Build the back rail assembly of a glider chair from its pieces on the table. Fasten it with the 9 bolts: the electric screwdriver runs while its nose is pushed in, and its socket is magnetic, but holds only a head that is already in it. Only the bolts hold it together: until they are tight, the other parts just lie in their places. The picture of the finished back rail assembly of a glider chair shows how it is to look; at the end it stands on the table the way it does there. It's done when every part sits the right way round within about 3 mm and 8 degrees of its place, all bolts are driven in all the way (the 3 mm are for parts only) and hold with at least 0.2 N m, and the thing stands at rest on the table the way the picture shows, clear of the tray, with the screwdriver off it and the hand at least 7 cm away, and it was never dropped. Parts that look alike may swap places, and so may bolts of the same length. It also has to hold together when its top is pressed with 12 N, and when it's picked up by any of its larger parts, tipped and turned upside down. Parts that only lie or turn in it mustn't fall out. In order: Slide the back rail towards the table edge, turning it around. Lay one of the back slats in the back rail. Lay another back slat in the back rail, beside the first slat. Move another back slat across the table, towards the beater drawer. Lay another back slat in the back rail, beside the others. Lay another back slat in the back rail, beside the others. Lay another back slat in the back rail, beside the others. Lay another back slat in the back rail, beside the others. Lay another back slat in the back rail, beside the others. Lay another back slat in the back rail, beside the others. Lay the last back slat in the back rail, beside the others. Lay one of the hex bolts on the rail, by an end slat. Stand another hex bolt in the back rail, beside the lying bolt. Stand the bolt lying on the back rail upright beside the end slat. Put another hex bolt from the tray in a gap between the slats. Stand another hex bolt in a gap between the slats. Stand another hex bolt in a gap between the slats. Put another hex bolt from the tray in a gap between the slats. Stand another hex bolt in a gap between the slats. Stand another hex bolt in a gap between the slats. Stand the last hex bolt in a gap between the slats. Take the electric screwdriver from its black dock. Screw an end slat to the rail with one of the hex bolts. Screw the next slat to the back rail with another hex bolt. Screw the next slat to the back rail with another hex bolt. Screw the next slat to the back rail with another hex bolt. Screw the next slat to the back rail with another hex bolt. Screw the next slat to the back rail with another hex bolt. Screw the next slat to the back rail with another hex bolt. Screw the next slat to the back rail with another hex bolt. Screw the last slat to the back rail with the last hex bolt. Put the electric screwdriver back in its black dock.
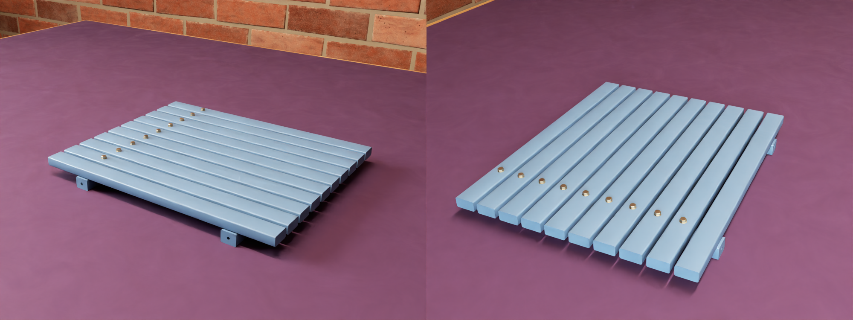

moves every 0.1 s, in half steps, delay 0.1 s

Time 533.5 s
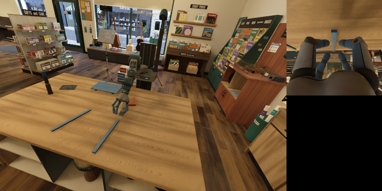C530 R465654432479572434552451430046t500468657i532500658m500533657r467500657e486576539

R489530466
R493530479
R495526489
R499524496
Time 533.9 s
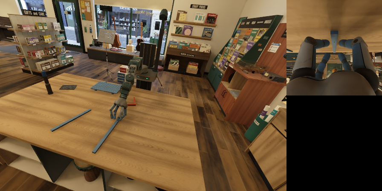C530 R463661425479573435551451429046t500468657i532500658m500533657r467500657e486588534

R500520498
R500514500
hold
R500502500
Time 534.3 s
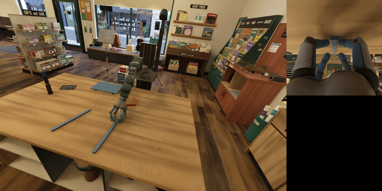C530 R463665424478572434552451430046t500468657i532500658m500533657r467500657e487592534

hold
Rt500511500i488500500m500488500r511500500
hold
Rt500512500i487500500m500488500r512500500
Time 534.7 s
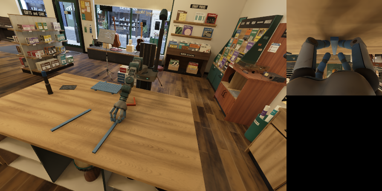C530 R463666424478572434552451430035t500473658i527500658m500527658r472500657e487593534

Rt500501500i497500499m500494500r506500500
Rt500506498i490500496m500494498r505500498
Rt500510495i484500493m500490495r509500495
Rt500512495i482500492m500489494r511500494
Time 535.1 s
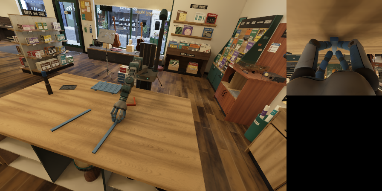C530 R463665424478572434552451430022t500477658i524500659m500517657r481500656e487593534

Rm500492496r508500496
Ri487500494
hold
Rm500498499
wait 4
R505502503
R513502509500504500500
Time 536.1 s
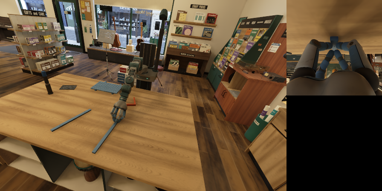C530 R463665424478572434552451430012t500480657i520500657m500510653r488500653e487593534

R525500516500506500500
R535500522502510500500
R545498530504512499500e531472507
R553498536506514499500
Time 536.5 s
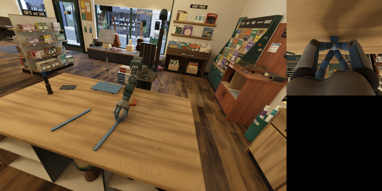C530 R469665429474573436547451426012t500480657i520500657m500510653r488500653e491586535

R553498538507516496500
R555498536509514496500
R555498538511514495500
R552498540511512495500
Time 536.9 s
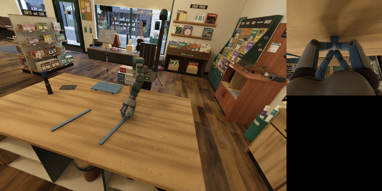C530 R479665436471576442538454420012t500480657i520500657m500510653r488500653e498581536

R552500542513510495500
R550500543513510495500
R546500544511510493500
R547500546511508493500
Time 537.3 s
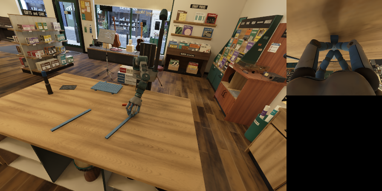C530 R490665445470582451530460414012t500480657i520500657m500510653r488500653e505576537

R545500546511508493500
R549500545511506493500
R547502546511504493500
R543502549511504493500
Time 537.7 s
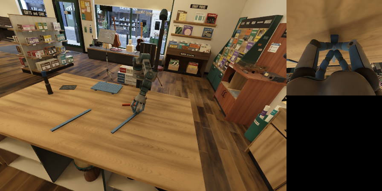C530 R500665455472587458524464410011t500480657i520500657m500510653r488500653e510570541

R542502549511504493500
R542502549511502493500
R542504549511502493500
R540504550511502493500
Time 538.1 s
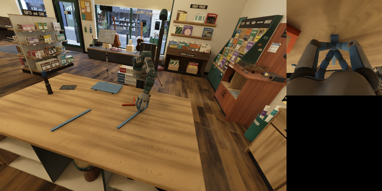C530 R510666467476591466519470407012t500480657i520500657m500510653r488500653e514564545

R540504552511500495500
R541504554509500496500
R539504554505500497500
R537504555503500497500
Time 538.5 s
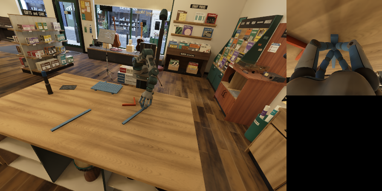C530 R519666478479593471518474405012t500480657i520500657m500510653r488500653e516559549

R535504557504498499500
R537504557e511486528
R537504557502498500500
R532504554
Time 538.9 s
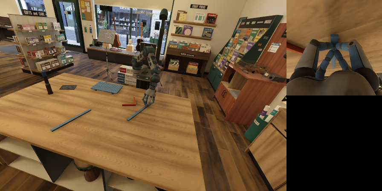C530 R526666489480594472519476405012t500480657i520500657m500510653r488500653e518556554

R528504544500498500500
R522504536
R512506524502498500500
R508506515
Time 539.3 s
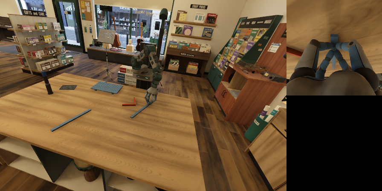C530 R531666498480594471520475405012t500480657i520500657m500510653r488500653e521553559

Rt500505498i491500496m500502501r499500501
Rt500496500i502500499m500512503r489500503
R501506504t500489500i511500500m500520504r481500504
Rt500488500i513500500m500519503r482500503
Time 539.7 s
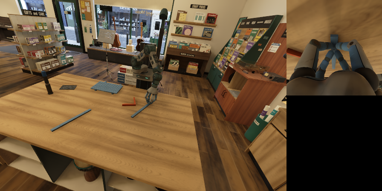C530 R532666499481594472520476405025t500476657i521500656m500521656r479500656e521553560

Rt500489501i514500502
Rt500496501i509500501
Ri503500500
hold
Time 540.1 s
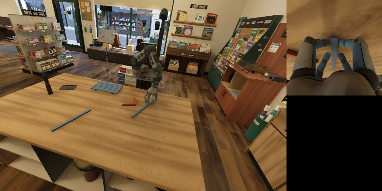C530 R532667499481594472520476405047t500467658i534500657m500533657r468500657e521553560

Rt500501500i499500500
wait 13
R500498500
R500490500
R502480500
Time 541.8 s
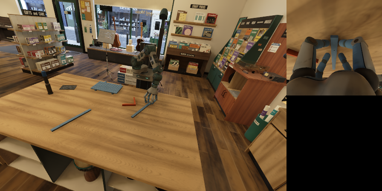C530 R532666499481594472520476405046t500468658i533500657m500533657r468500657e521552560

R502462500
R500450500500502500500
R495446495499510496500
R487450491500522492500
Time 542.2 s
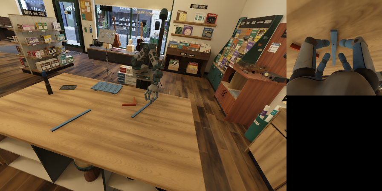C530 R532658499481594472519476405046t500468658i533500657m500533657r468500657e520549562

R477460483500538485500
R471470476501552481500
R466478474503558479500
R466480474503560479500
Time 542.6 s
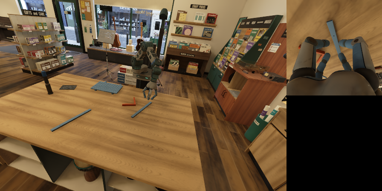C530 R527650495484596478486476404046t500468658i533500657m500533657r468500657e514546563

R466480474503562481500
R467480475503562481500
R466480474504562483500
R464480472506564484500
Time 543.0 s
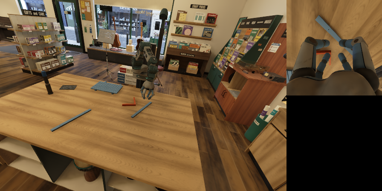C530 R520646490490599486442483421046t500468658i533500657m500533657r468500657e508546559

R466480474507564486500
R468480473507562486500
R469478475507560488500
R467480477508556490500
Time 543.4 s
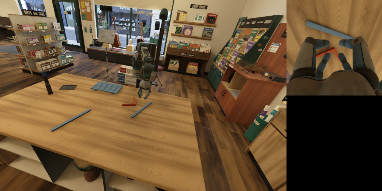C530 R512640484497600495408495461046t500468658i533500657m500533657r468500657e502549553

R477488483507544494500
R484492487505530497500
R492496494503514497500
hold
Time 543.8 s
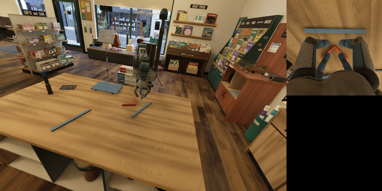C530 R509638481500600500401500484046t500468658i533500657m500533657r468500657e500552549

hold
hold
hold
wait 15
R501510498
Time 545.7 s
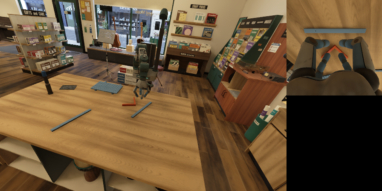C530 R509638481500600500401500483046t500468658i533500657m500533657r468500657e500552549

R505522495
R512542489e504526484
R517558485
R518572483
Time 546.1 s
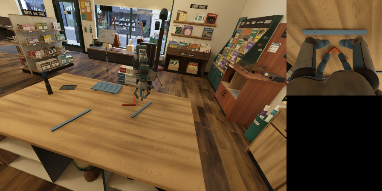C530 R510645479500600500401500483046t500468658i533500657m500533657r468500657e501557546

R522574482
R521568486
R516560492
R509548496
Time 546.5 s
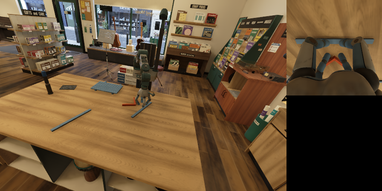C530 R514658476500600501401500483046t500468658i533500657m500533657r468500657e504563541

R505536497
R502522500
R498512500
R498506500
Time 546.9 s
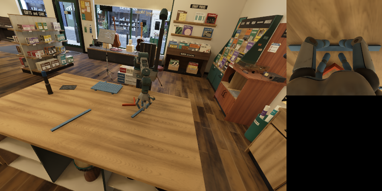C530 R516667476500600500401500483046t500468658i533500657m500533657r468500657e506568539

hold
R500500500
Rt500505500i496500500m500496500r504500500
Rt500512500i488500500m500488500r511500500
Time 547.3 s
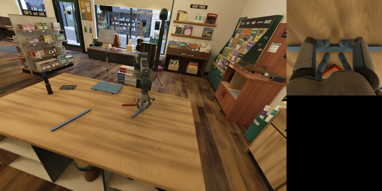C530 R515667476500600500401500483044t500469658i532500657m500532657r468500657e506568538

Rt500513500r511500500
Rt500512500i488500500m500488500r512500500
Rt500503499i495500499m500495499r505500499
Rt500508496i490500496m500490496r510500496
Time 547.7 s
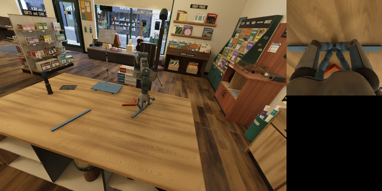C530 R515667476500600500401500483021t500481658i520500657m500521658r479500658e506568539

Rt500509496i490500496m500489495r511500495
Ri489500495m500488494r512500494
Rt500510496i488500495m500486494r513500494
Rt500511495i487500493m500485493r515500493
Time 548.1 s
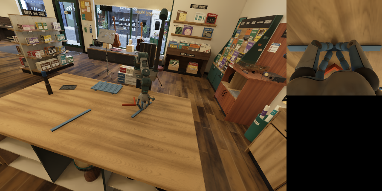C530 R515667476500600500401500483021t500481658i519500657m500521658r479500658e506568539

Ri486500493m500484493r516500493
Rt500512494i485500492m500483492r517500492
Rt500513494i483500492m500481491r518500491
Rt500514493i482500491m500480490r519500490
Rt500515492i481500489m500479489r520500489
Rt500516492i480500489m500478488r522500488
Ri479500488m500477488r523500488
Rt500517491i478500487m500476487r524500487
Rt500518491i477500487m500475486r525500486
Rt500519490i475500486m500474485r526500485
Ri474500485m500472484r527500484
Rt500520489i473500484m500471483r528500483
Rt500521488i472500483m500470482r529500482
Ri471500482m500469481r530500482
Rt500522487i470500481m500468480r531500480
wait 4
R500496500
R498484500
R496466501
R493450504500498500500
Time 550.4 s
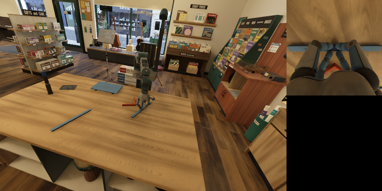C530 R515666476500600500401500483021t500481658i519500657m500521658r479500658e505567539

R483452513500492500500
R467460525500484500500
R444474541500476502500
R429484553500470502500
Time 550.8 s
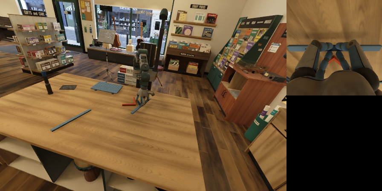C530 R510656479500600499403500475021t500481658i519500657m500521658r479500658e500558545

R421492562502466501500e441466544
R417494563502466500500
R415496565502466500500
R419496564502464501500
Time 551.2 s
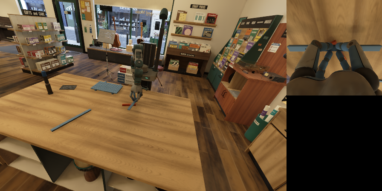C530 R492654492499600500412499452021t500481658i519500657m500521658r479500658e488550555

R423494563502464501500
R426492564502466501500
R429494568502466501500
R431498567502464501500
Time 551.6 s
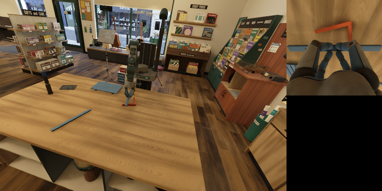C530 R476653506498600500428498431021t500481658i519500657m500521658r479500658e478544566

R431500569502464501500
R431500569502464501500
R434500573502464501500
R437502576502464501500
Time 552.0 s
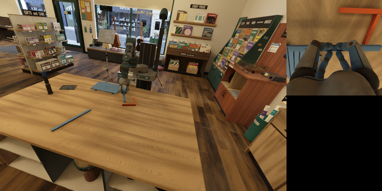C530 R461653521497600500450499414021t500481658i519500657m500521658r479500658e470540577

R437500578502464500500
R438498580502464500500
R438500582502464501500
R441502583502462501500
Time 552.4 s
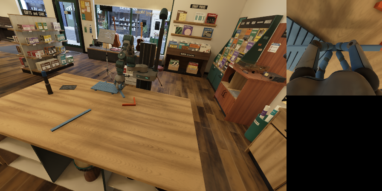C530 R448653538497600500475499403021t500481658i519500657m500521658r479500658e463537589

R443502585504462501500e473494563
R443500585504462501500
R444500589502462501500
R446498588502462501500
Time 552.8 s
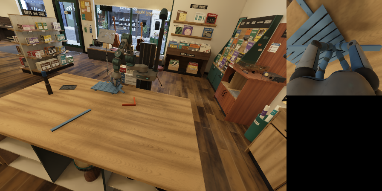C530 R437654554496600501500501400021t500481658i519500657m500521658r479500658e459536599

R451498589502460501500
R454498588504460501500
R456500588504460501500
R458504585502462501500
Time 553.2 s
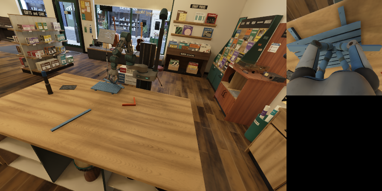C530 R426653574495600501529503404020t500481658i519500657m500521658r479500658e455534613

R465510571502468501500
R477518553502476501500
R487522528502486501500
R493522514
